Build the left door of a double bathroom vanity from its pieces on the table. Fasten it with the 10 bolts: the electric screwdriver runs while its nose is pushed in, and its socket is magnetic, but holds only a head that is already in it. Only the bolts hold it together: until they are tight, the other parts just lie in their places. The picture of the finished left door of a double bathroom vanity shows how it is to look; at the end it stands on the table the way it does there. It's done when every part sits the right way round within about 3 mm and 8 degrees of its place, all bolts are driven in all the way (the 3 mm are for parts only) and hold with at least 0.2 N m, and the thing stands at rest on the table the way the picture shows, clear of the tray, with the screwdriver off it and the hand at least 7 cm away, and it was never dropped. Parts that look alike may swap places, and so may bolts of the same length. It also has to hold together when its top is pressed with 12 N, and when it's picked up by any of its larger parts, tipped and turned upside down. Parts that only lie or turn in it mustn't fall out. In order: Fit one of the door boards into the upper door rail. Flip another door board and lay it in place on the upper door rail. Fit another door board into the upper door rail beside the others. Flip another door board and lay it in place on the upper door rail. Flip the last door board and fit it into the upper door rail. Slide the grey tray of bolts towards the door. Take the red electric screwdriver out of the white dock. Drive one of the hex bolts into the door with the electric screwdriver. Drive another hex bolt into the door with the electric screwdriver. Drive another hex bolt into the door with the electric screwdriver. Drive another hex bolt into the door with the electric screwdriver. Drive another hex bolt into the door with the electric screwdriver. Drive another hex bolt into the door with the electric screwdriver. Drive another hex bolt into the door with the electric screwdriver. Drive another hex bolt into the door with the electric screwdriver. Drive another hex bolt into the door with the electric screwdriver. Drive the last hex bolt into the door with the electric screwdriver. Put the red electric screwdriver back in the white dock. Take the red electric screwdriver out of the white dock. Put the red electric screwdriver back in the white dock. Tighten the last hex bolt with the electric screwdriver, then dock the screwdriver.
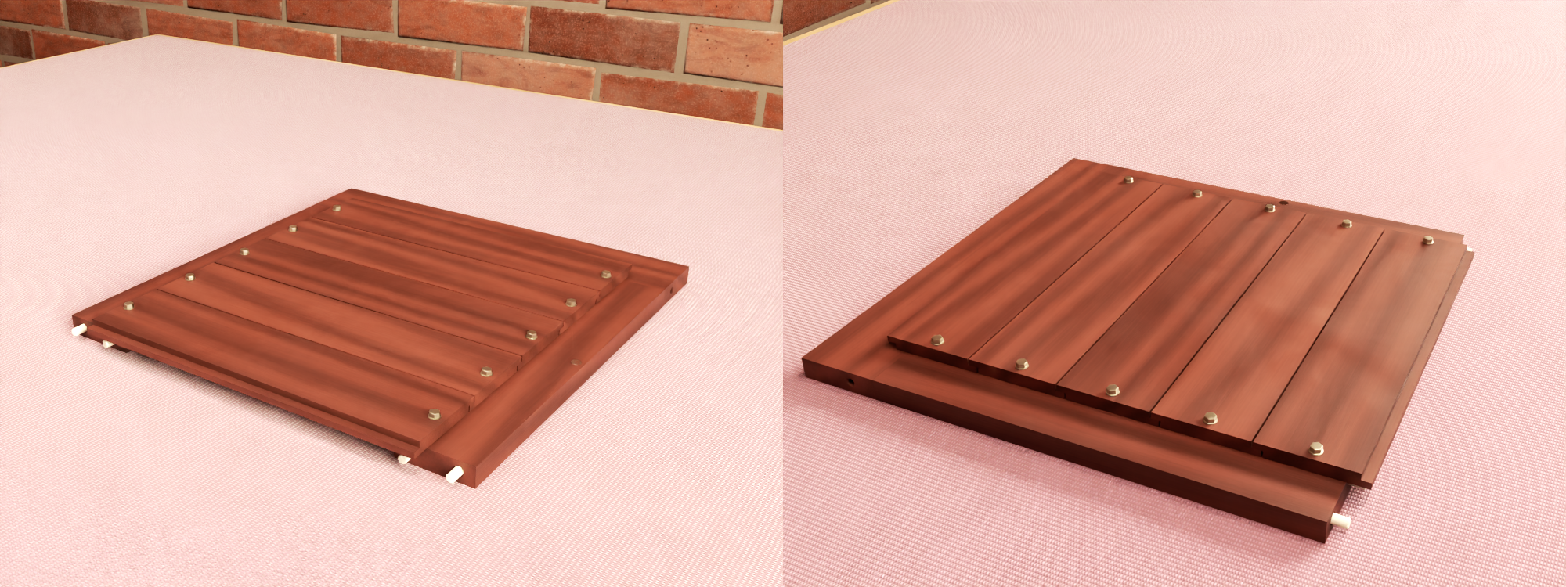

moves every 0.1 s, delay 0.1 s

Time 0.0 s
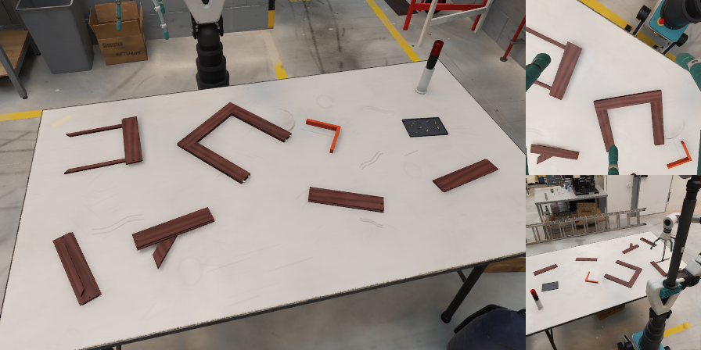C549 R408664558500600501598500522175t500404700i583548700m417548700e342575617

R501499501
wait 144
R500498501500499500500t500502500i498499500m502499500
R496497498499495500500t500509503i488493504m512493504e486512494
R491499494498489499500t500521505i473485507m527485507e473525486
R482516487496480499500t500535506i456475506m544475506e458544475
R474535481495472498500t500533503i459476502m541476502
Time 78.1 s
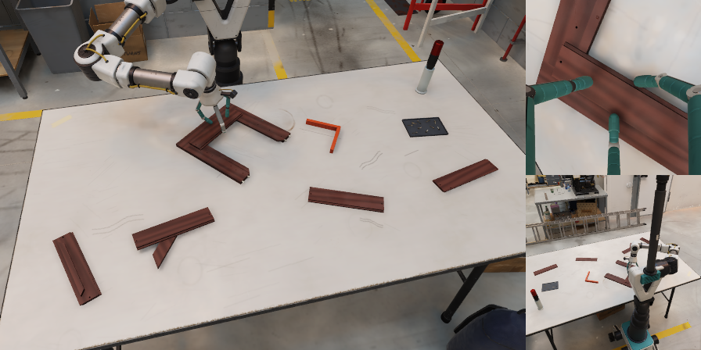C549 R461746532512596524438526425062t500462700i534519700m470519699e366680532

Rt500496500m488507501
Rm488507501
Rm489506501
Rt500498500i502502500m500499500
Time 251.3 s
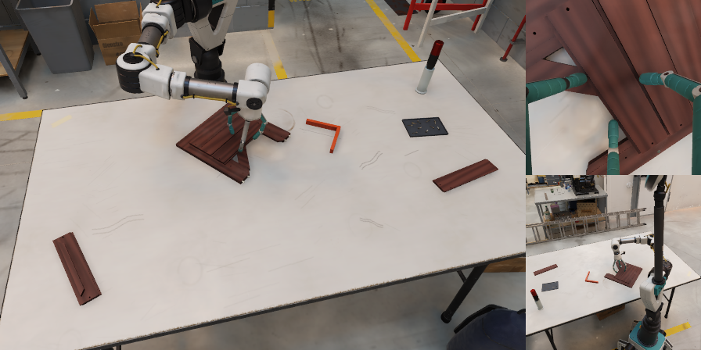C549 R483747511481597513513490599079t500453699i540523700m460523700e407668501

hold
hold
hold
hold
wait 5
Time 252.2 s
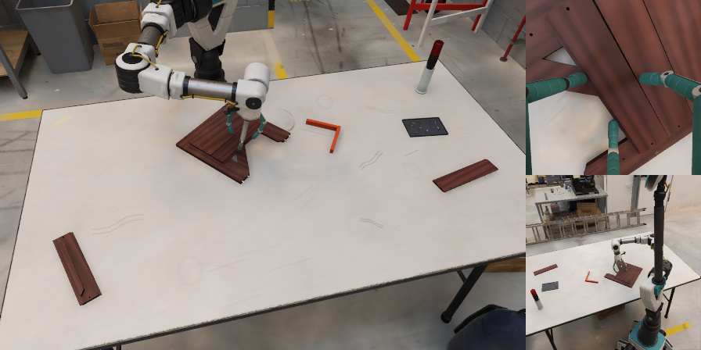C549 R482747511481597513513490599080t500453699i540523700m460523700e406668501

R501497501
R503490500
R502483501
R495478506e492490501
R485478512
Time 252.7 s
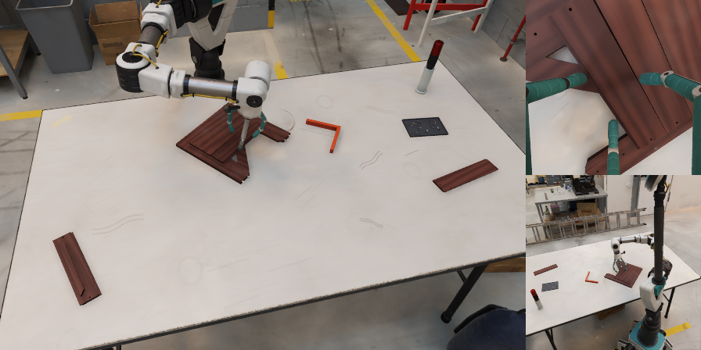C549 R483744511481597513513490599079t500453699i540523700m460523700e407667501

R477483517
R476489518
R483494513
hold
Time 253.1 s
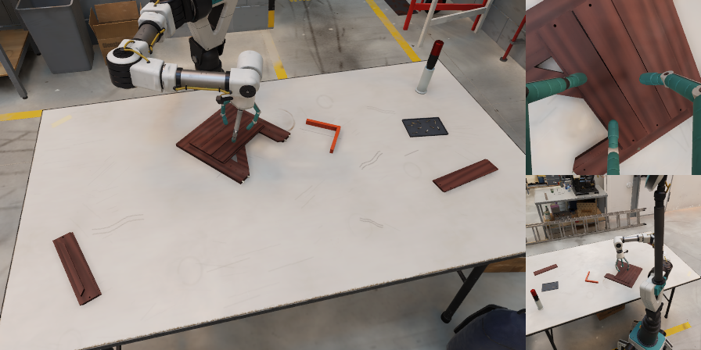C549 R476739516481597512513490599079t500453699i540523700m460523700e401665502

hold
hold
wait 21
R499499500t500502500i499499500m502499500
R494499493502498498500t500505499i493496499m507496499
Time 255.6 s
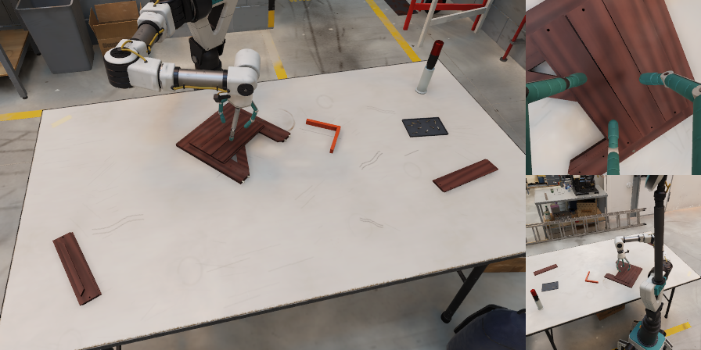C549 R475739517481597513513490599079t500453699i540523700m460523700e399665502

R488500484505495496500t500514498i483490497m517490497
R480500472509492494500t500526495i468481492m532482492
R473501463512490492500t500532492i463479487m537479487
R469502457513489490500t500491502i512507503m488507503
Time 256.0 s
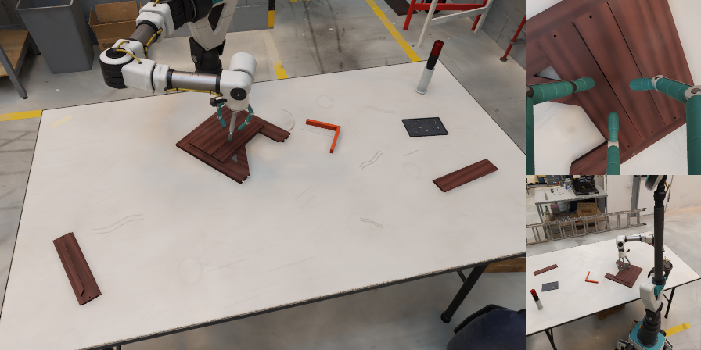C549 R472739513483597516509485599039t500470697i521512696m479512696e394666503

R467503455513488489500t500488506i519511508m481511508
R470502459511489490500t500482505i523514507m477513507
R475502466509490492500t500495501i508505501m492504501
R485500478506494494500
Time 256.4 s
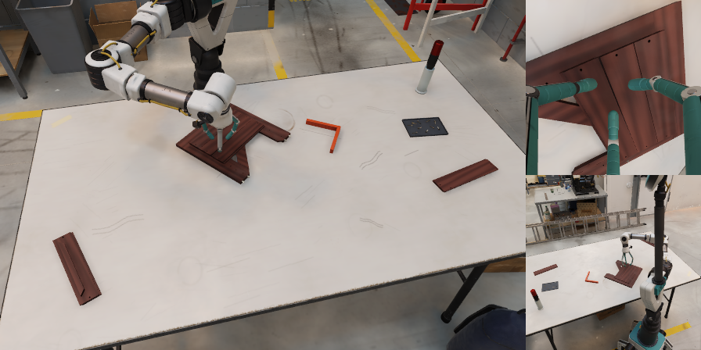C549 R462740500492595529494471595050t500468699i527515699m473516699e383669507

hold
R497499498501499499500
hold
hold
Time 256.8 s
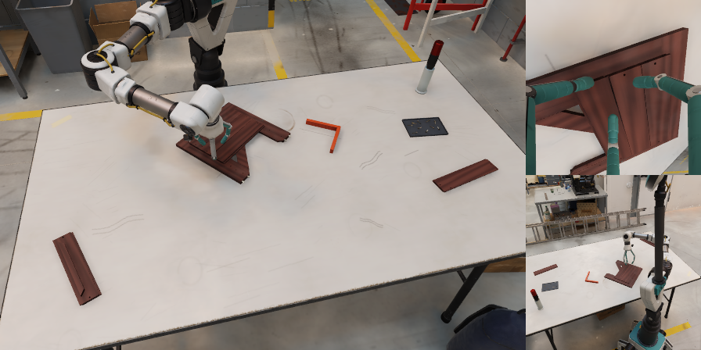C549 R459740494495594534487466593060t500464699i531518699m468518699e380670508

R500499501
hold
hold
hold
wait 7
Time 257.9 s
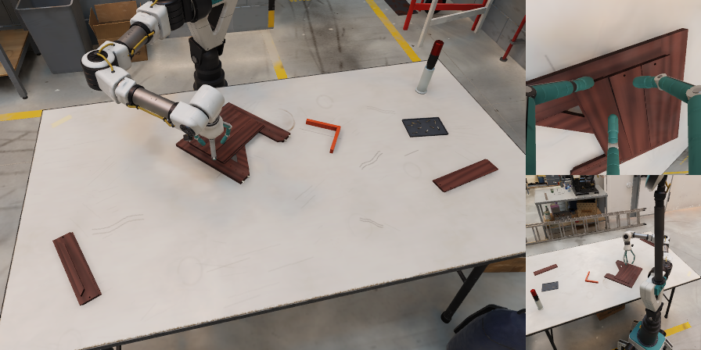C549 R458740494495594534487466593060t500464699i531518699m468518699e380670507

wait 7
R500499501
R501503501
R501506501
R501505500
R500499500
R500487500
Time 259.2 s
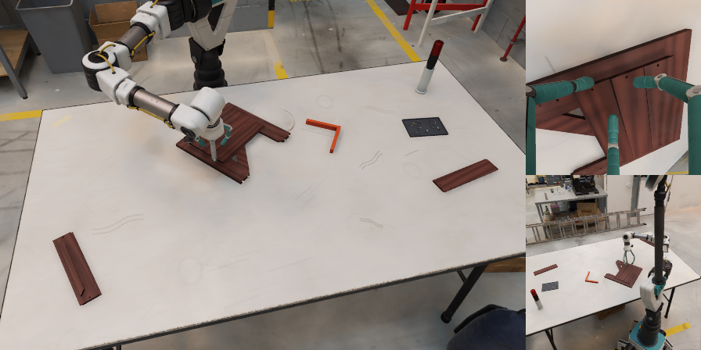C549 R459742494495594534487466593060t500464699i531518699m468518699e381671507

R500480501
R500481501
hold
hold
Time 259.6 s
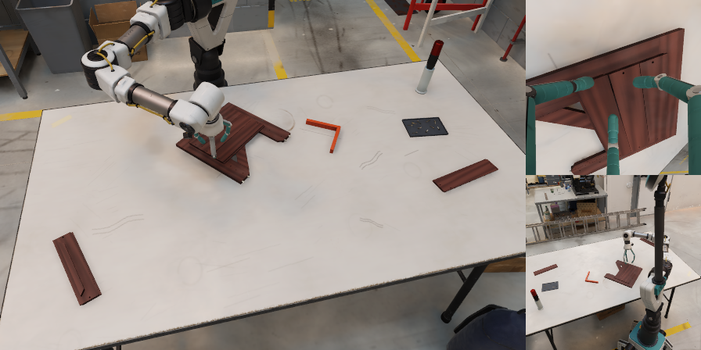C549 R459737494495594534487466593060t500464699i531518699m468518699e381670507

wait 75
Rm501500500
Rt500506501i499499496m502500496
Rt500516501i487493477m513493477
Rt500522501i484491458m516491458
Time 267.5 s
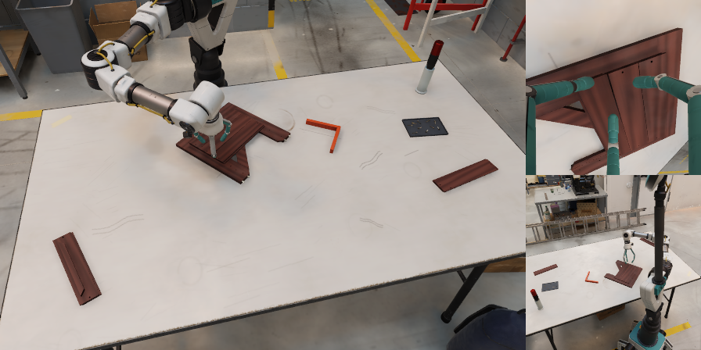C549 R459737494495594534487466593057t500465700i531518698m470517698e381670507

Rt500525500i487493458m512493458
Ri497498478m503498478
Rt500512499i503501494m497501494
Ri501500494m499500495
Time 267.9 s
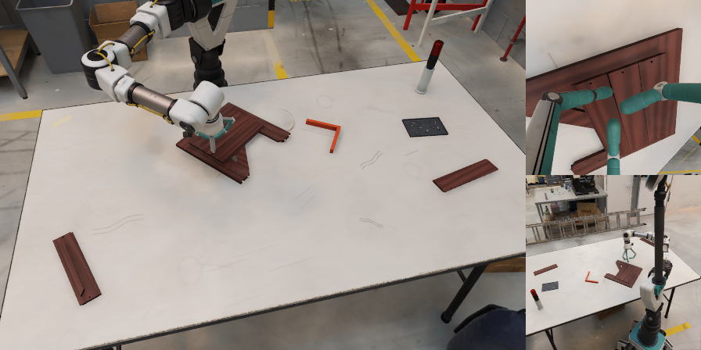C549 R459737494495594534487466593011t500495701i513508651m487508651e381670507

hold
Rm501500496
hold
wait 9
B501501501
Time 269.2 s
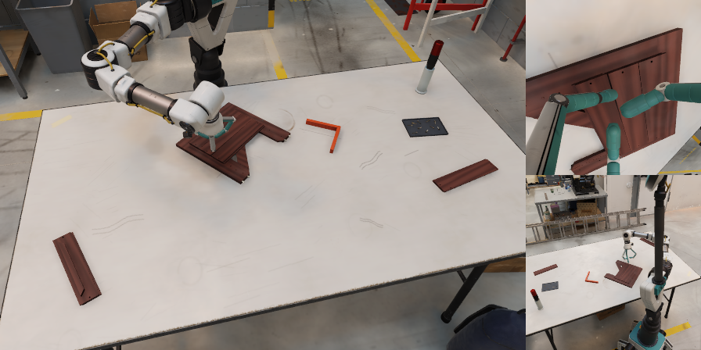C549 R459737494495594534487466593008t500500700i514508645m486508646e381670507

B506504505
B514511512
B524518520
B532525527
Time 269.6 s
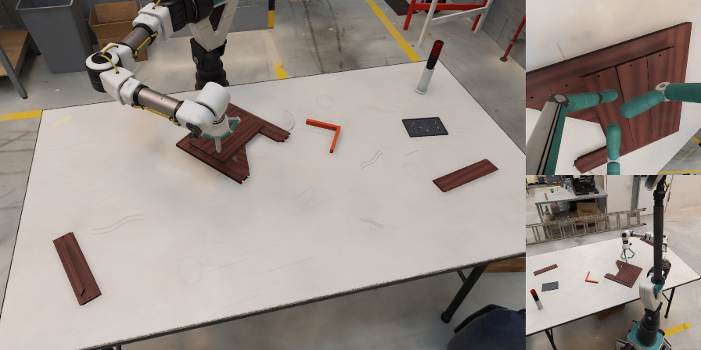C549 R465737493495594534485466593008t500500700i514508645m486508646e386670506

B539530533
B545535538
B550538543
B554540546
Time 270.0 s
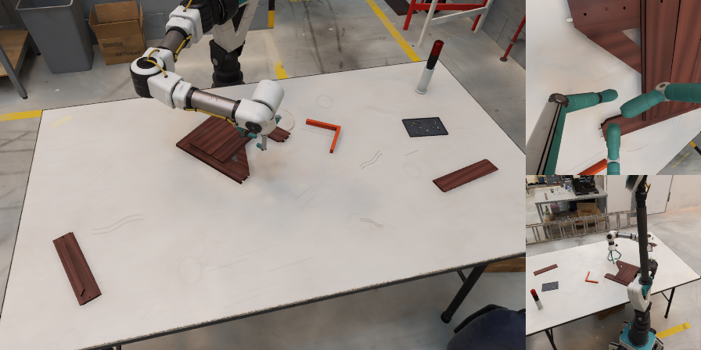C549 R503736495491594532476466591008t500500700i514508645m486508646e419669499

B556542548
B556544549
B555545549
B554543547
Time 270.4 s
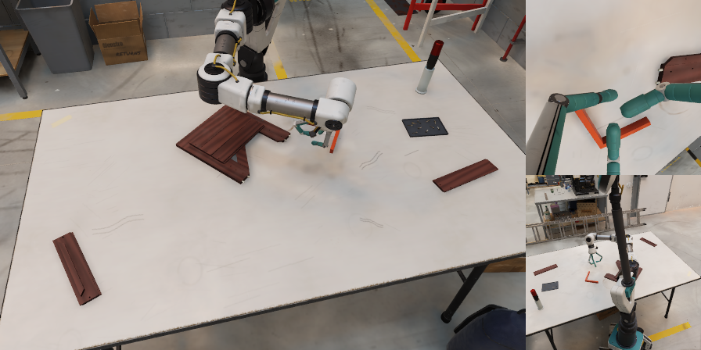C549 R550737499487594532464466587008t500500700i514508645m486508646e466670493

B551540544
B546536540
B540531535
B534525529
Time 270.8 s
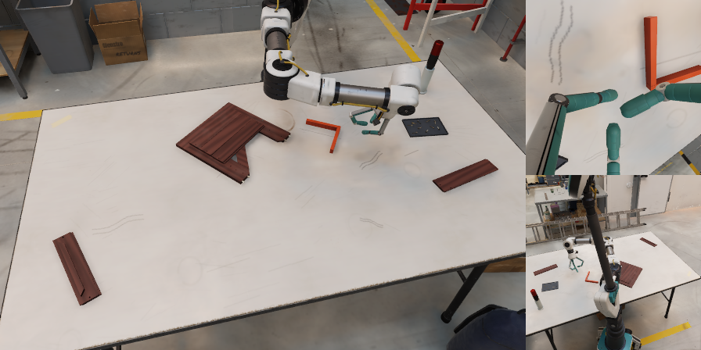C549 R594737513482594529453466582008t500500700i514508645m486508646e512670495

B526518522
B517512515
B508506508
hold
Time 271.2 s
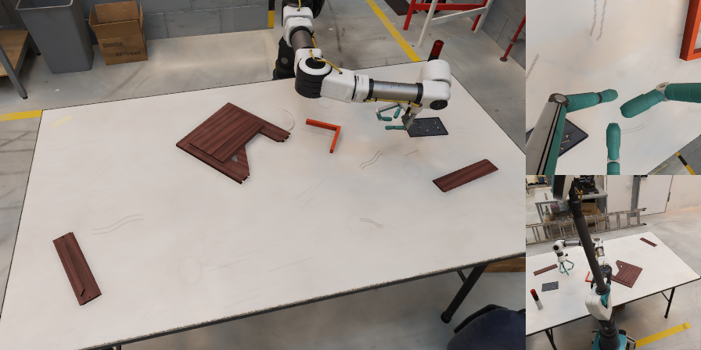C549 R613737518481594528449466579008t500500700i514508645m486508646e535670498

hold
hold
hold
hold
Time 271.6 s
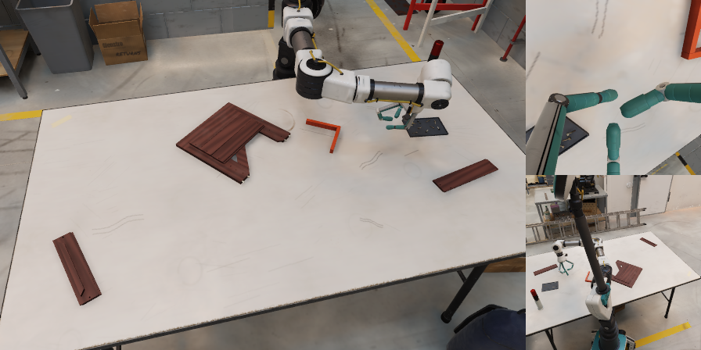C549 R613737518481594528449466579008t500500700i514508645m486508646e537670498

hold
hold
hold
hold
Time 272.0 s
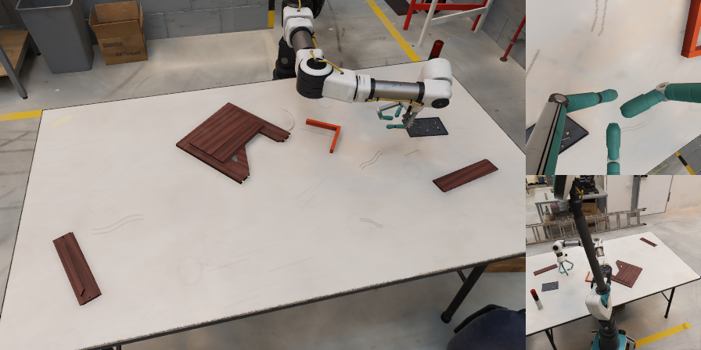C549 R613737519481594528449466579008t500500700i514508645m486508646e537670498

hold
hold
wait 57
R502491500499500500500
R505481497498501499500
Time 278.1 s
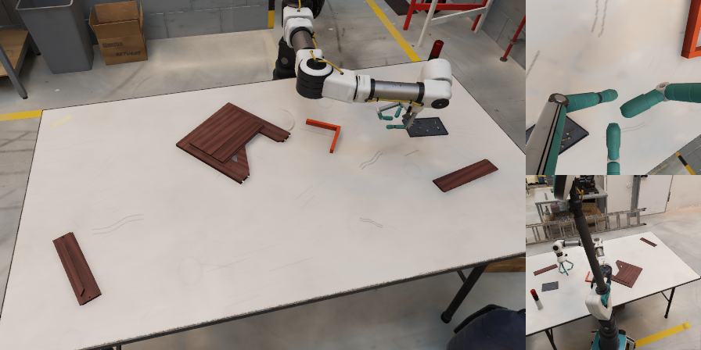C549 R613737519481594528449466579008t500500700i514508645m486508646e537670498

R517477488493502498500
R531484478488504496500
R544494469483506495500
R551502464481507494500
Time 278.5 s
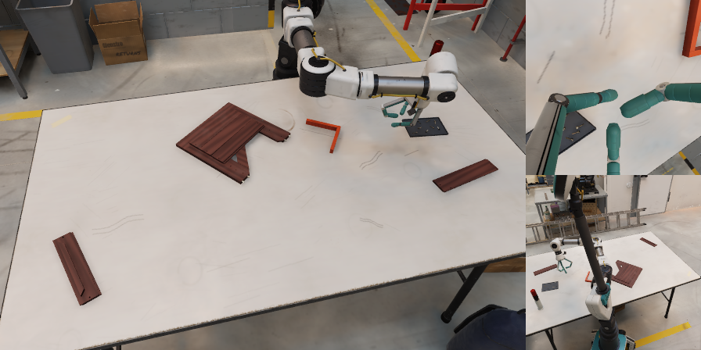C549 R617732515483596523450471581008t500500700i514508645m486508646e540668498

R552504462479508493500
R552504462479507492500
R552504462479507491500e533492509
R553505462479507491500
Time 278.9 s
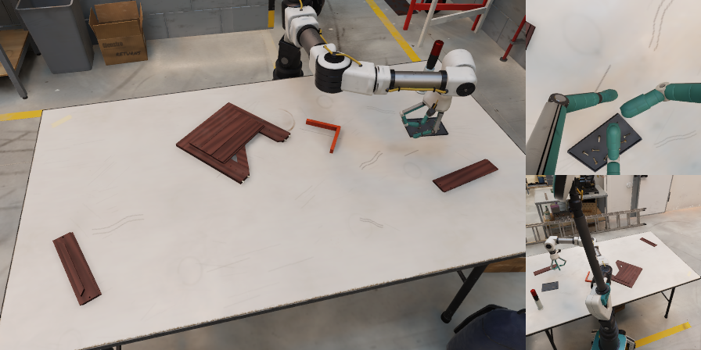C549 R636734499491600501456495590008t500500700i514508645m486508646e554665501

R553506462479508490500
R553505462479508490500
R553505461480507489500
R553505461480507489500
